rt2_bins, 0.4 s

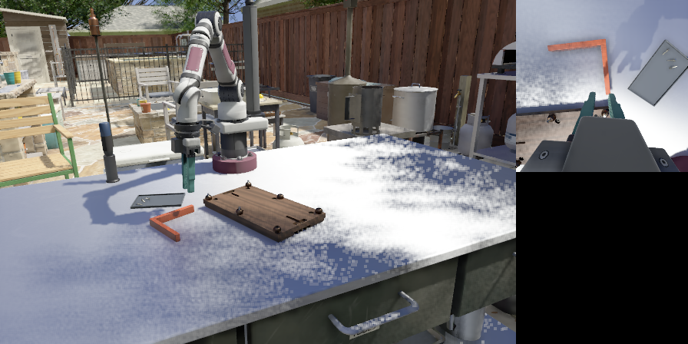R 357 -262 85, 1 -8 -100, -99 -13 0, 24. Camera 1343 -471 444, -88 37 -31, 40 92 -3

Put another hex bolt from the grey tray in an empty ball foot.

0 79 78 125 195 132 73 169
